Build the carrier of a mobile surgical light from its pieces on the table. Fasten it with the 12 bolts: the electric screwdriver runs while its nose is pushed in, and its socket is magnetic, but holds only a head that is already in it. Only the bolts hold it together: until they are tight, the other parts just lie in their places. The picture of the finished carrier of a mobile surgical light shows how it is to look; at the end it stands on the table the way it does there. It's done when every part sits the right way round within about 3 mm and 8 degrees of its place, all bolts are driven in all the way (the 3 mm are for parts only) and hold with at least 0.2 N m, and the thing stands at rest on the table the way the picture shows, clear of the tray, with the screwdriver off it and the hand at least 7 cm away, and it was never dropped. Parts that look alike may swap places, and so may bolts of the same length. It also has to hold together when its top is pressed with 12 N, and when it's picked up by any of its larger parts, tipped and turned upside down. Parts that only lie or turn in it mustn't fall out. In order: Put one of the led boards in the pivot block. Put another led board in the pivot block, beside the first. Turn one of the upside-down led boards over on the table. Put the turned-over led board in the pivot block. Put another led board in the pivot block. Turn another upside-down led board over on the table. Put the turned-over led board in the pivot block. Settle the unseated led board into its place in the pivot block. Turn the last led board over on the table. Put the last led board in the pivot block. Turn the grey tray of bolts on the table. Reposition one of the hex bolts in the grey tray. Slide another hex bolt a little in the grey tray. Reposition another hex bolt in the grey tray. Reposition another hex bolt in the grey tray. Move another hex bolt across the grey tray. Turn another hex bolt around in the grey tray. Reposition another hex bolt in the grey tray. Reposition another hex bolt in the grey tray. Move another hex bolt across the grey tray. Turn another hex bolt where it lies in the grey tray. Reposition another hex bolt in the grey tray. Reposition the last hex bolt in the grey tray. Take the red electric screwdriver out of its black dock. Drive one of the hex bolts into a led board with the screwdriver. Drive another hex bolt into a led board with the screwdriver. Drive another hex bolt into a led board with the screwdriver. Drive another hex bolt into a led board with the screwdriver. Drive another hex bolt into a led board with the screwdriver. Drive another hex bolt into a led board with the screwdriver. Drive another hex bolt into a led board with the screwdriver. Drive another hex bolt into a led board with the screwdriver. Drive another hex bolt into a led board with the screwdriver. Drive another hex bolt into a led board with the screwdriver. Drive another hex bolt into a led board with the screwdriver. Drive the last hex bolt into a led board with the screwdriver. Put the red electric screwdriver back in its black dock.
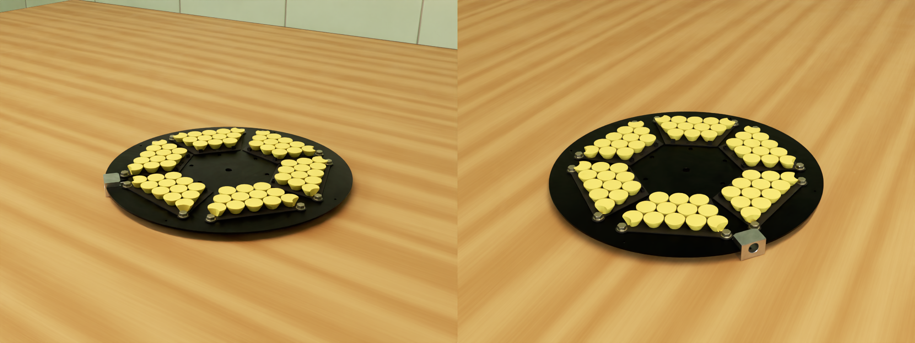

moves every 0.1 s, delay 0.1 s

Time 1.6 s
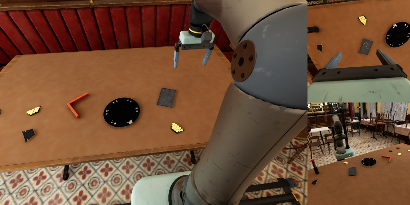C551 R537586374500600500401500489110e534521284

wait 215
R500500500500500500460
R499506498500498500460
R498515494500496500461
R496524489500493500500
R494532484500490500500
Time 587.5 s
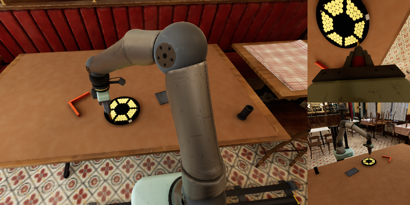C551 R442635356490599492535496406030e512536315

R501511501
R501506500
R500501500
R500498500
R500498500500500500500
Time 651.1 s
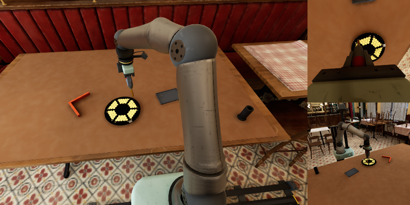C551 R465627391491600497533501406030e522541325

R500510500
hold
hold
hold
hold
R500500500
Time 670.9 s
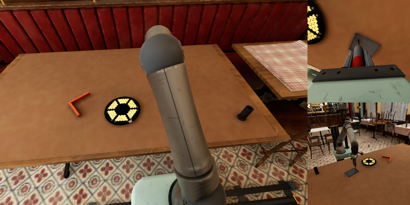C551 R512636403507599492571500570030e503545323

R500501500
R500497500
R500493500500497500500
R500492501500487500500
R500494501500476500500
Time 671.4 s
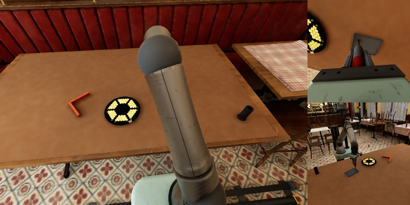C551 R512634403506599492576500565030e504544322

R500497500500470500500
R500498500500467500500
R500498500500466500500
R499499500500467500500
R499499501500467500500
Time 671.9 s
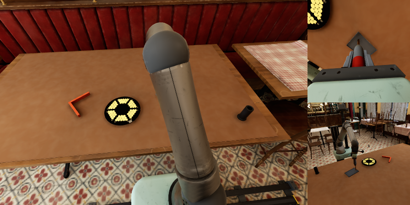C551 R512633403510599497525500597030e507541320

R499498501500466500500
R499499500500466500500
R498499500500467500500
R498499500500467500500
R498499499500467500500
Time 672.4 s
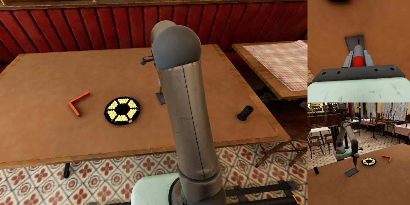C551 R511633403510599504461500592030e513538317

R498498500500466500500
R498498500500466500500
R499499500499466500500
R498499500500467500500
R497498500500467501500
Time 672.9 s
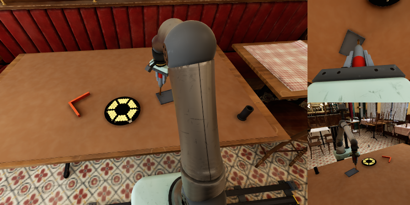C551 R510633403506599509413500549030e519535316

R497498499500466500500
R498499499500466500500
R497499498500466500500
R498498498500467500500
R498498498500467500500
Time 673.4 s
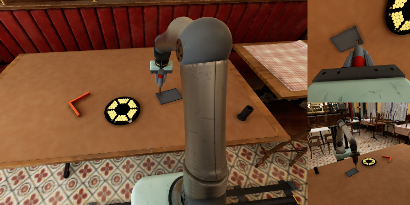C551 R508632402499599511401500486030e525534316

R498499498500466500500
R498499498500466500500
R498499498500467500500
R498499498500467500500
R498499498500466500500
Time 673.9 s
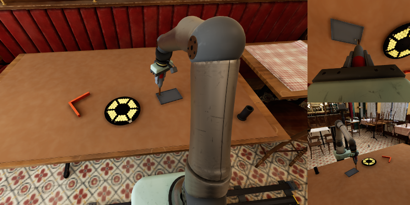C551 R507632400492599508429500429030e531535317

R499499498500466500500
R499499498500466500500
R498499497500467500500
R498499497500467500500
R499498498500466500500
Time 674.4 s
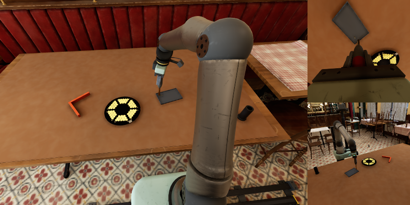C551 R507632399489599502487500401030e536536320

R499499498500469500500
R500499497500473500500
R500499498500483500500
R500499500500494500500
hold
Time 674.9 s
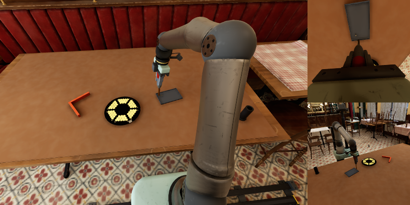C551 R507631398490599497533500406030e538538322

hold
R500499500500500500500
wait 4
R501500501
R506501506
R510503510
R509506509
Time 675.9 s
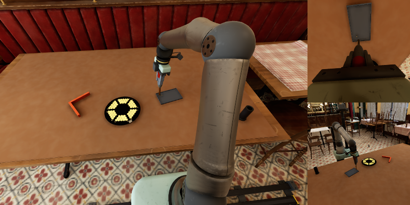C551 R509632401490599497533500406030e539539323

R505508507
R503508504
R501507501
hold
R501502500500499500500
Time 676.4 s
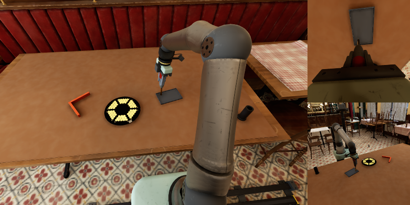C551 R510635403490599497533501406030e540541326

R506502502500497500500
R510501503500495500500
R512501504500495500500
R511502505500495499500
R511502505500494499500
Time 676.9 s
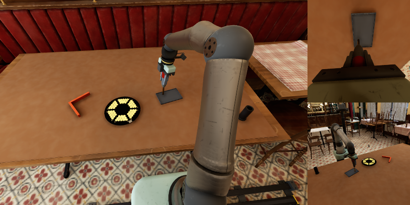C551 R515635405490599496541501409030e542542327

R511502504500494500500
R512501504500495500500
R511501505500495499500
R511501505500494499500
R510501505500494500500
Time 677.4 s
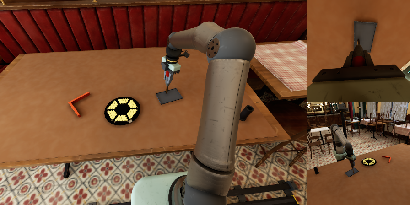C551 R521635407490599495551500414030e545544329

R511501505500494500500
R511501505500494500500
R512501504500495500500
R511502505500495499500
R508502507500495499500
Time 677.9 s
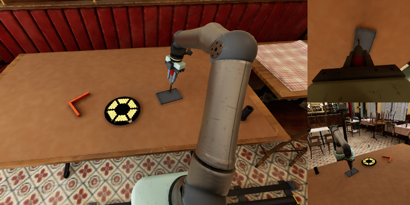C551 R527635410491599494559500420030e548546331

R506501508500496500500
R503501510501498500500
R500501509
R498501506
R499500502
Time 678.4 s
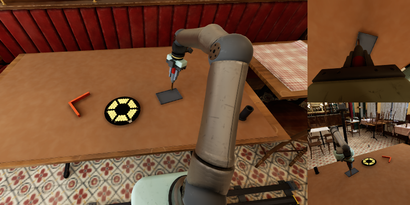C551 R528635414491599493562500422030e548550334

R499496501
R498492499501503500500
R496491493500511500500
R494492488500518500500
R494494487500521500500
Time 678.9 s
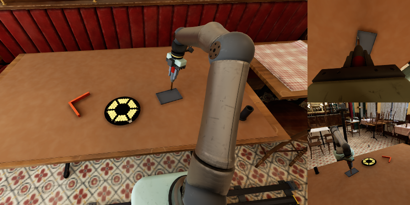C551 R527633411490599495550501413030e547546330

R495495488500519500500
R497497493500510500500
R499498497500503500500
hold
hold
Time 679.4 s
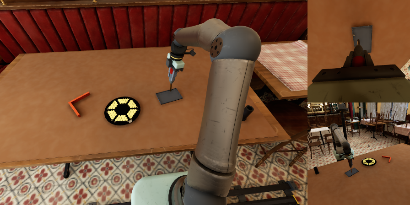C551 R525631407490599497533501406030e545542326

hold
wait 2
R498500499501499497500
R493500497503496492500
R488500494505494487500
R487501492507494485500
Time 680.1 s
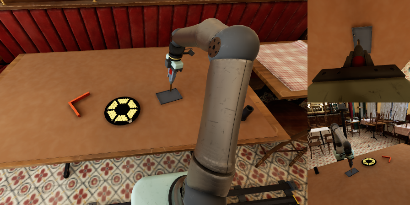C551 R523632407498600500537501407030e540540324

R487503491507494484500
R487503491507493484500
R487504490508493485500
R488504490508494485500
R489506490508494485500
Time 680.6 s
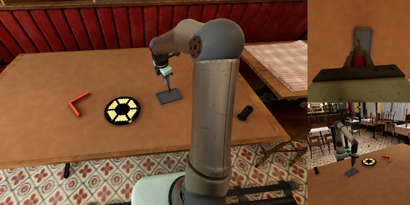C551 R516634401526595516549501413030e527535318

R490508489509493486500
R492508488509493486500
R493509488509494486500
R494510488510494486500
R495510488510494486500
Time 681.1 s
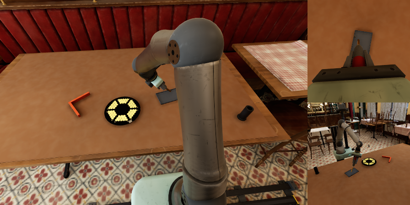C551 R511639395547580536559501419030e515535313

R496511489510494487500
R497511490511493487500e481508501
R498512490511493487500
R498513490511494488500
R499513492510495490500
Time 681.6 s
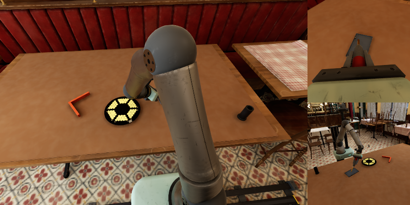C551 R510645389559557557569501428030e503539314

R500512494509496492500
R500509497506497495500
hold
hold
hold
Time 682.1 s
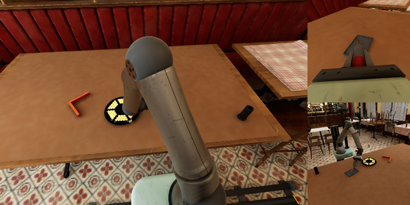C551 R509650387560544566573502432030e497543317

hold
hold
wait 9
R501501506500500499500
R502502514
R502505516
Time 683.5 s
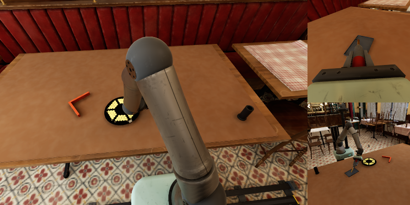C551 R510651390561544566573501432030e497545318

R503509513
R505508509
R507503505
R509499504
R510499504
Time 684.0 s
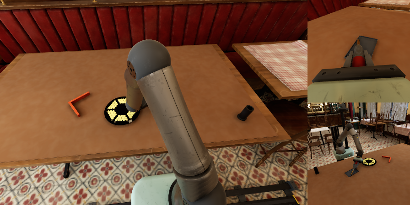C551 R513654395561544566573501432030e498547322

R510499504
R510499504
R504499505501503500500
R496500505501507500500
R491501506500509500500
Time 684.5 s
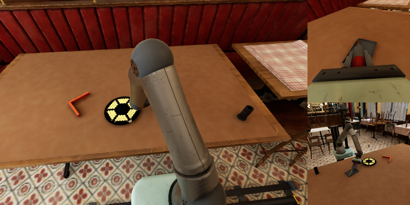C551 R516654398564544563570502428030e498549324

R492502507500508500500
R495502505500505500500
R499501502499502500500
R502501502
R505501502
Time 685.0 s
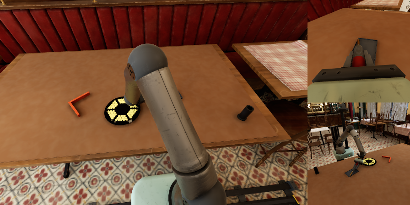C551 R514654400570543557563501422030e496552327

R506502503
R506502503
R505503504
R505503505
R504503504
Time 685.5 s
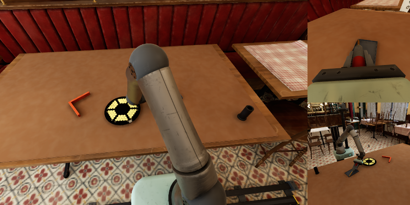C551 R516655401570543557563500422030e497553327

hold
hold
R503502503
hold
hold
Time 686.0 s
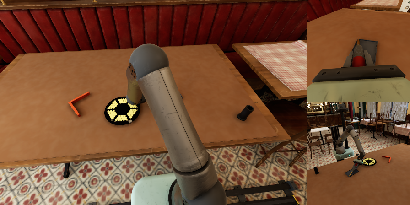C551 R516655402570543557563501422030e497553328

R501501501
R498499499
R496496496
R495494494
R492492490
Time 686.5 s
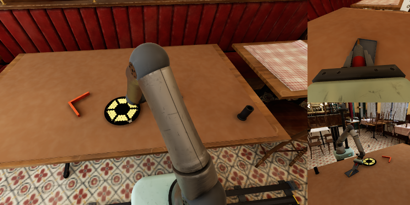C551 R515653400569544557563501423030e497551326

R488491486
R487491484
R489494484
R492497489
hold
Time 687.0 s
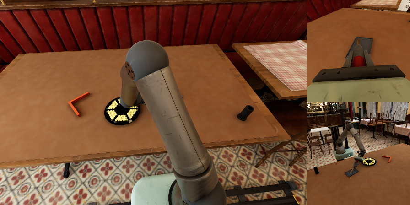C551 R509650392569544557563501423030e496547321

hold
hold
hold
R500500500
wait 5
R500497499
R500489499
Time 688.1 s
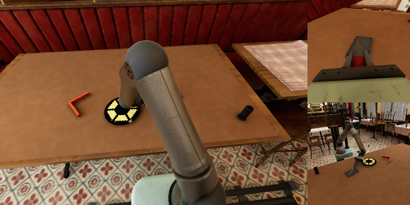C551 R509650392569544557563501423030e496547320

R495480499499501502500
R481475500495503507500
R468475500492504511500
R462479499490504513500
R462483499490504514500
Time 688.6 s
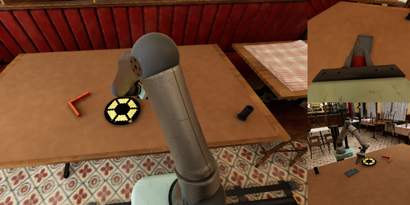C551 R497638392564560548559501419030e501540315

R463485500490505514500
R463486500490505515500
R464489501491505515500
R466490502491505515500
R467490503491505515500
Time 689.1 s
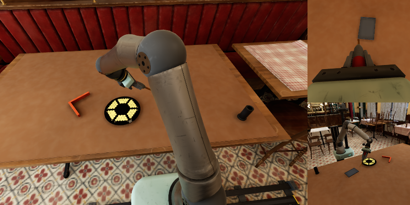C551 R476631392547584528551501414030e504541317

R468490502492505516500
R468491502492505516500
R469491501492505516500
R469493501492505516500
R470494501493505516500
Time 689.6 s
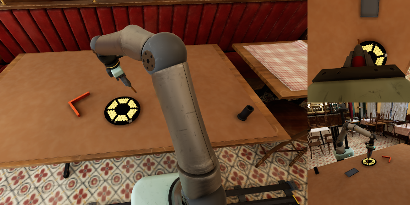C551 R459625392520597510542501409030e506545324

R471496501493505517500
R473497500493505517500
R474502499494504516500
R478508499495504513500
R488514499497503507500
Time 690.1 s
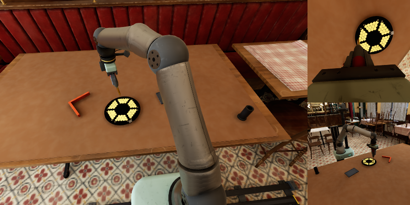C551 R444626392491600497534501406030e509549329

R497517500499501502500
R499510500
hold
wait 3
R501500500
R501504499
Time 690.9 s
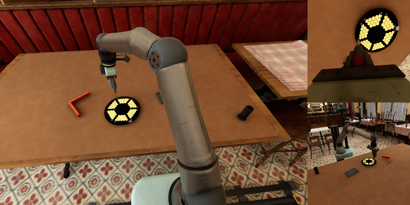C551 R443630392489599497534500406030e509550331

R501507499
R501506500
R500503500
R499503500
R499503500
